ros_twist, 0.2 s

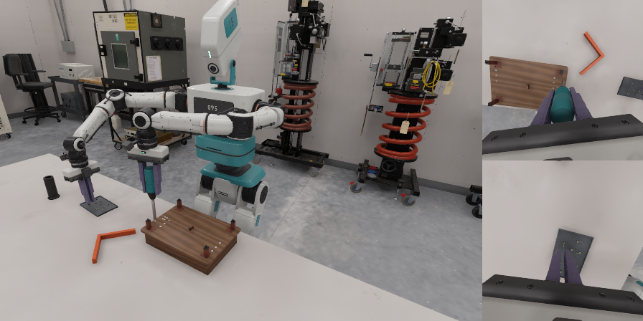R 507 -413 37, 1 9 -100, -100 1 0, 9. L 499 -23 207, 1 -1 -100, 25 -97 1, 37. Base. Camera 1070 628 687, -81 -42 -40, -48 88 4

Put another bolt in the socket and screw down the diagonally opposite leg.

right_twist: {linear: {x: -0.001, y: -0.025, z: -0.008}, angular: {x: -0.12, y: 0.03, z: -0.24}}
right_gripper: {position: 0.010}
left_twist: {linear: {x: 0.000, y: 0.000, z: 0.000}, angular: {x: 0.00, y: 0.00, z: 0.00}}
left_gripper: {position: 0.000}
cmd_vel: {linear: {x: 0.000, y: 0.000}, angular: {z: 0.00}}
